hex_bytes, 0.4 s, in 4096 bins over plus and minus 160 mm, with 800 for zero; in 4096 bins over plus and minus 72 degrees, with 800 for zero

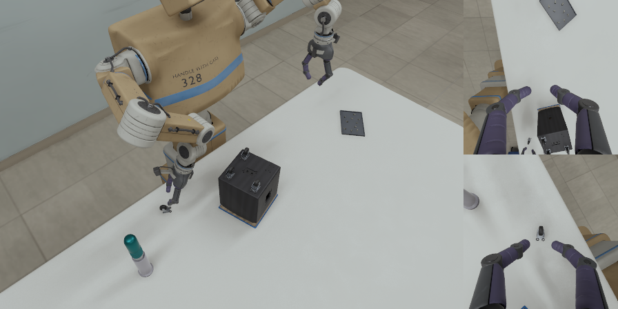R -226 951 635, -41 91 -9, -23 0 97, 36, tips 0 -26 146, 0 26 146. L 278 724 965, 0 100 0, 68 0 -73, 31, tips 0 24 146, 0 -24 146. Base. Camera 1038, -1 76 65, 100 2 0

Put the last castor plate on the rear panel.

7D38088E57FA80080DB68800800800800800800800800800800800800C0C800800800800800800800800800
